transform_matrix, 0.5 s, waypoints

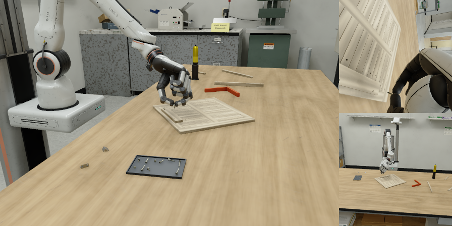R 584 -24 834, 11 -63 -76, 98 22 -4, 0, tips 24 56 155, 26 77 156, 9 63 97, -14 59 86, -30 57 78. Base. Camera 858 -972 1167, -28 90 -34, 96 29 -1
matrix: -0.191 0.975 0.113 0.584 0.741 0.219 -0.635 -0.024 -0.644 -0.037 -0.764 0.834; gripper: 0.000; thumb: 0.024 0.056 0.155; index: 0.026 0.077 0.156; middle: 0.009 0.063 0.097; ring: -0.014 0.059 0.086; little: -0.030 0.057 0.078
base: 0.000 0.000 0.000

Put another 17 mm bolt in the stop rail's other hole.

matrix: -0.190 0.975 0.111 0.583 0.742 0.217 -0.634 -0.024 -0.643 -0.038 -0.765 0.821; thumb: 0.024 0.058 0.154; index: 0.026 0.075 0.156; ring: -0.014 0.058 0.086
